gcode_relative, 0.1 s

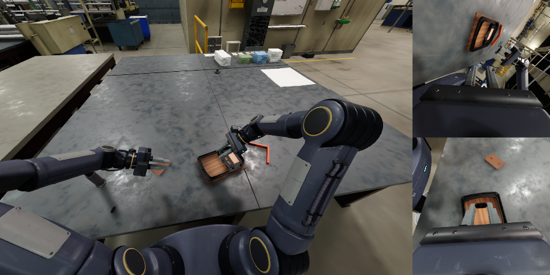R 451 -148 143, 0 71 -70, 98 14 14, 28. L 409 109 167, 1 -90 -45, 41 -40 82, 21. Base. Head -9 46. Camera 52 -13 685, 68 -11 -72, -16 -99 0

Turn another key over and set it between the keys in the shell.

T1 G91 G1 X3.2 Y-11.7 Z-10.7 A-6.7 B-0.6 C1.1 S23.7
T2 G91 G1 X-5.2 Y20.0 Z-5.3 A4.9 B3.9 C2.6 S33.0
